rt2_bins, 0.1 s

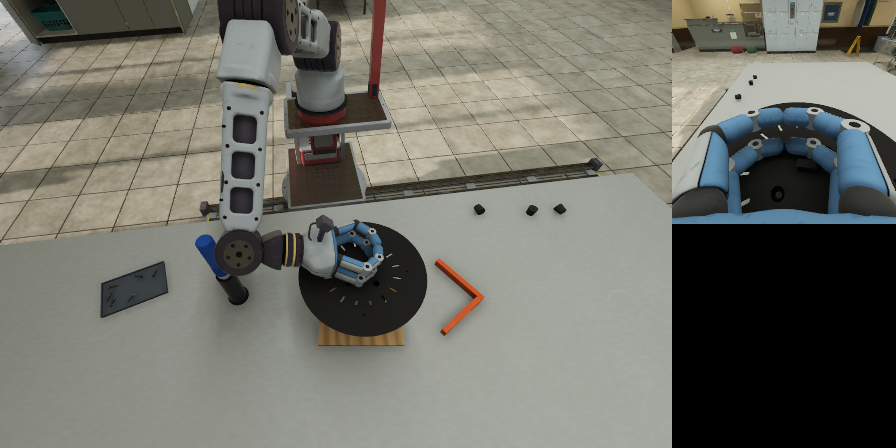R 931 52 185, 0 97 -26, 100 0 1, 0, tips 18 -8 130, 18 7 129, -18 9 130, -18 -9 130. Base. Camera 1235 -56 672, -62 6 -78, 13 99 -3

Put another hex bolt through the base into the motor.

0 128 129 128 128 128 128 254 128 128 128 128 128 128 128 128 128 128 128 128 128 128 128
